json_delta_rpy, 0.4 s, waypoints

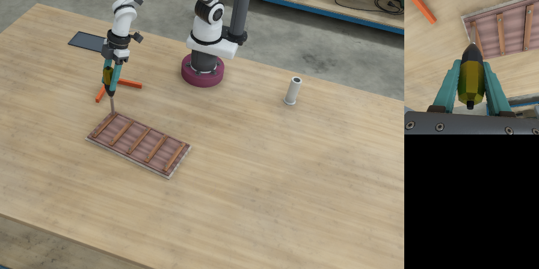R 365 -211 930, 26 -16 -95, 50 87 0, 33. Camera 1196 291 1781, -65 -14 -75, -31 95 9

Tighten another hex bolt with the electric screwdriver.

{"arm": {"position": {"x": 0.0, "y": -0.1, "z": -4.1}, "rotation": {"roll": 0.1, "pitch": -0.2, "yaw": -0.1}, "grip": 0.29}}
